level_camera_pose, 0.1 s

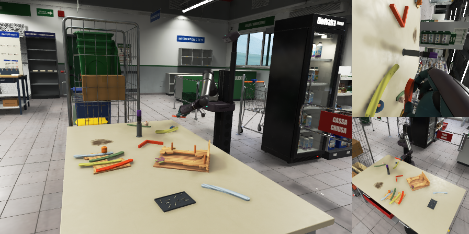R 47 426 1918, -41 64 65, -84 -1 -54, 11, tips 17 29 107, 18 64 107, 6 45 63, -10 43 56, -22 41 51. Base. Camera 573, 1 22 98, 100 -3 0
R512607730459564565416499446011t500500500i500500500m500500500r500500500l500500500 B500500500

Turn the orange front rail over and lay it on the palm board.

R512605733455564562422505438000t501510495i502490495
